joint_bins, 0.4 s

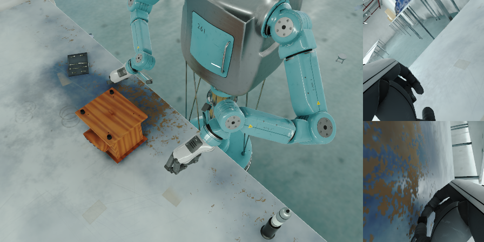R joints 18 46 -62 109 -16 -96 64, 347 -358 8, -13 -60 -79, 97 -25 4, 4, tips 17 34 106, 19 60 107, 6 45 63. L joints 33 50 -25 119 38 -73 30, 513 271 237, 16 -3 -99, -97 17 -16, 15, tips 17 -26 106, 18 -68 108, 6 -44 74. Torso joints 346. Base. Camera 802 579 1042, -40 -44 -80, -74 67 1

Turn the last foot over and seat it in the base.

116 160 141 148 152 179 161 0 128 128 128 128 128 128 128 128 128 128 128 128 128 128 128 128 42 128 128 128 128 128 128 128 128 128 128 128 128 128
